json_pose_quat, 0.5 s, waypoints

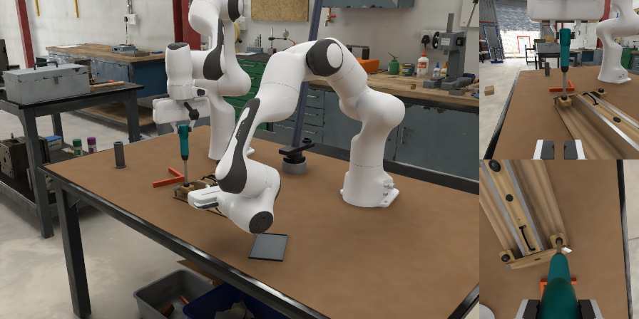R 486 -102 260, 1 4 -100, 97 -25 0, 34. L 577 142 143, -28 -96 0, -96 28 0, 9. Camera 1456 1134 686, -67 -67 -33, -70 71 -1
{"right": {"position": [0.486, -0.102, 0.260], "rotation": [0.012, -0.789, -0.614, -0.015], "gripper": 0.034}, "left": {"position": [0.577, 0.142, 0.143], "rotation": [0.565, 0.423, -0.568, 0.424], "gripper": 0.009}}

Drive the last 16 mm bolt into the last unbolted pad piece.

{"right": {"position": [0.485, -0.103, 0.258], "rotation": [0.012, -0.787, -0.617, -0.014], "gripper": 0.000}, "left": {"rotation": [0.565, 0.422, -0.568, 0.424]}}
